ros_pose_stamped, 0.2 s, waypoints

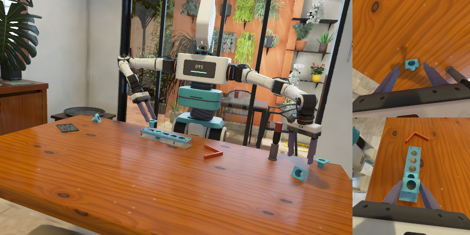R 359 -200 115, 7 57 -82, 99 -12 0, 60. L 495 606 108, -12 9 -99, -59 -81 0, 84. Base. Camera 1725 430 500, -92 -32 -23, -35 93 10
right_pose: {position: {x: 0.3590, y: -0.2005, z: 0.1152}, orientation: {x: -0.715, y: -0.630, z: -0.228, w: 0.201}}
right_gripper: {position: 0.0600}
left_pose: {position: {x: 0.4952, y: 0.6062, z: 0.1081}, orientation: {x: -0.948, y: 0.310, z: 0.073, w: 0.024}}
left_gripper: {position: 0.0843}
base: {forward: 0.0000, left: 0.0000, turn_left: 0.000}

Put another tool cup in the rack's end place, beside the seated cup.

right_pose: {position: {x: 0.3580, y: -0.2006, z: 0.1102}, orientation: {x: -0.715, y: -0.630, z: -0.228, w: 0.201}}
right_gripper: {position: 0.0547}
